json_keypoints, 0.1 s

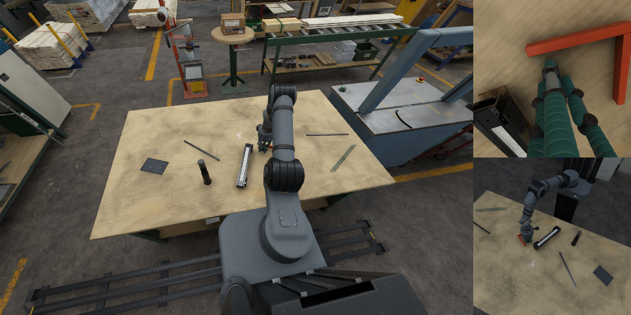R 609 -135 19, 1 -1 -100, 2 -100 1, 26. Base. Camera 9 156 868, 55 -10 -83, -18 -98 0
{"arm": {"points": [607.4, -134.1, 139.3, 608.8, -111.9, 19.2, 609.6, -157.8, 19.5]}, "base": [0.0, 0.0, 0.000]}

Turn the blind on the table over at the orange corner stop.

{"arm": {"points": [605.3, -132.3, 134.8, 604.7, -110.9, 14.8, 605.5, -153.6, 14.8]}, "base": [0.0, 0.1, 0.000]}
